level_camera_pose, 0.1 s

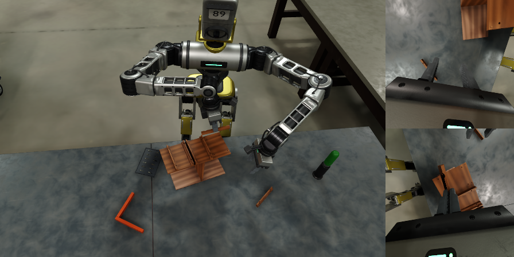R 117 846 676, 20 97 -12, 14 -15 -98, 3. L 273 950 563, -25 97 1, -2 -1 100, 50. Base. Camera 1880, 2 78 62, 100 -3 0
R529711419520597488514485402003 L568737391475597501498499600050 B500500500

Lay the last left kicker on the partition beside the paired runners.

R528713416505599486481488403000 L573746380486599500465495594050
